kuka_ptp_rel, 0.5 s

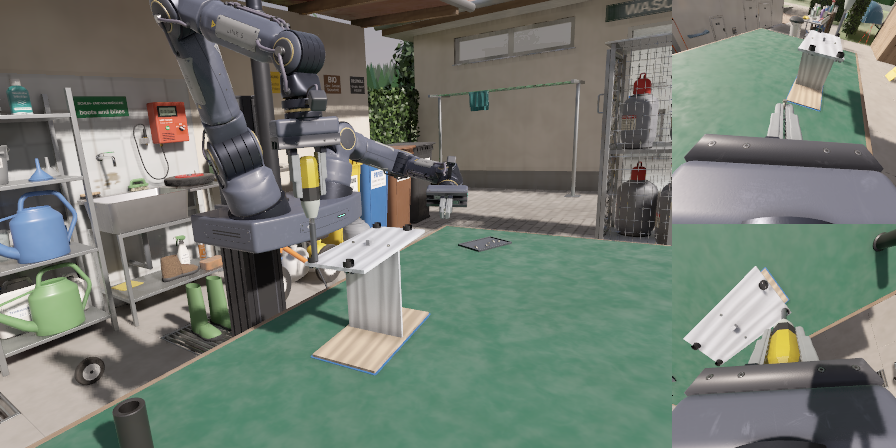R joints 29 15 21 99 -28 66 30, 424 -343 326, 0 -1 -100, -46 -89 1, 33. L joints 80 89 75 110 134 -39 -70, 452 151 183, 33 -89 -31, -93 -36 4, 2. Torso joints 592. Base. Camera 929 -908 436, -61 76 -23, 79 61 -7

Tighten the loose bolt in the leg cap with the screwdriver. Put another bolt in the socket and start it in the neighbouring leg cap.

R: PTP_REL {A1 0.01, A2 -0.08, A3 0.01, A4 0.06, A5 0.02, A6 -0.01, A7 -0.01}
R: GRIP(0.0)
L: PTP_REL {A1 -7.36, A2 1.72, A3 -0.13, A4 3.30, A5 -2.26, A6 9.32, A7 4.32}
L: GRIP(0.0)
